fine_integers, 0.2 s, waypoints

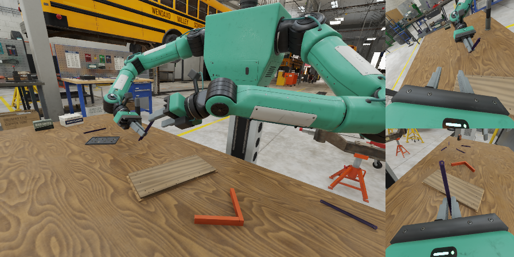R 485 -203 890, -16 86 -49, 92 31 25, 8. L 561 -6 1004, 17 -89 -43, -85 9 -52, 42. Base. Camera 883 384 1155, -74 -59 -33, -64 77 4
48489,-20310,88956,-11757,-19158,-9816,833,56150,-558,100364,12841,-19889,13833,4196,0,0,0

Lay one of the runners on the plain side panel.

51790,-17213,90469,-10311,-17320,-11577,824,55950,-3469,98405,13208,-16860,14617,3696,-2,3,2
